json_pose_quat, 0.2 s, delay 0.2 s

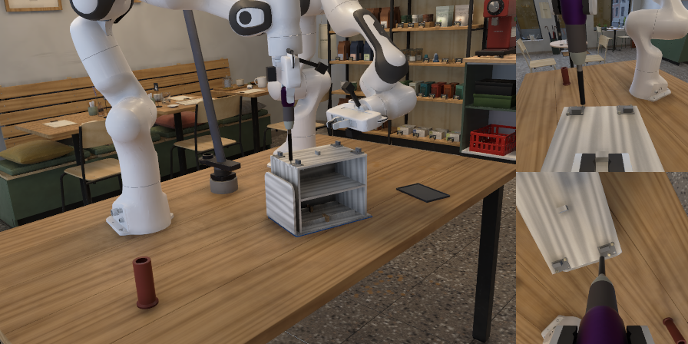R 433 -106 1142, 1 2 -100, 80 -60 0, 36. L 450 63 1036, -34 -93 -16, -94 34 0, 9. Camera 1325 -1063 1343, -70 65 -30, 69 72 -6
{"right": {"position": [0.433, -0.106, 1.142], "rotation": [0.005, -0.895, -0.446, -0.009], "gripper": 0.036}, "left": {"position": [0.450, 0.063, 1.036], "rotation": [0.530, 0.437, -0.623, 0.373], "gripper": 0.009}}

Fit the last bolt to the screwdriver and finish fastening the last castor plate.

{"right": {"position": [0.431, -0.106, 1.136], "rotation": [0.006, -0.895, -0.446, -0.008], "gripper": 0.027}, "left": {"position": [0.469, 0.105, 1.046], "gripper": 0.010}}
